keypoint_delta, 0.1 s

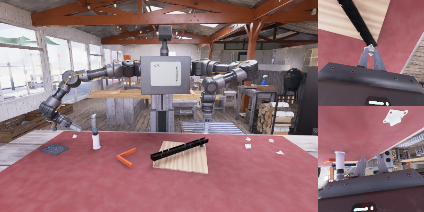R -566 454 1157, 77 60 20, -32 9 94, 31. L 294 408 1026, 0 100 0, 18 0 98, 17. Base. Camera 527, 0 24 97, 100 0 0

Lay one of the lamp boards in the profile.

R497526521499501497505493500 L498512500499500496499500506 B500500500
